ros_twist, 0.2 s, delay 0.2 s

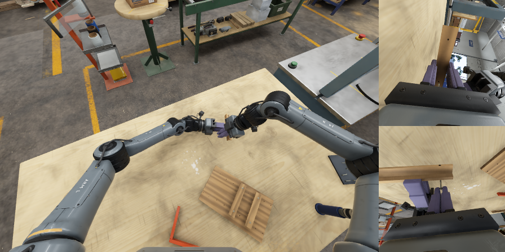R 467 -161 106, -4 45 -89, -99 -12 -2, 6. L 513 -197 88, -4 -99 -13, 0 -13 99, 28. Base. Head 0 64. Camera 222 0 712, 44 0 -90, 0 -100 0

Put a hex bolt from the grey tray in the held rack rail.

right_twist: {linear: {x: 0.002, y: -0.013, z: -0.001}, angular: {x: 0.00, y: 0.00, z: 0.00}}
right_gripper: {position: 0.000}
left_twist: {linear: {x: 0.000, y: 0.000, z: 0.000}, angular: {x: 0.00, y: 0.00, z: 0.00}}
left_gripper: {position: 0.000}
cmd_vel: {linear: {x: 0.000, y: 0.000}, angular: {z: 0.00}}
head: {pan: 0.00, tilt: 0.00}
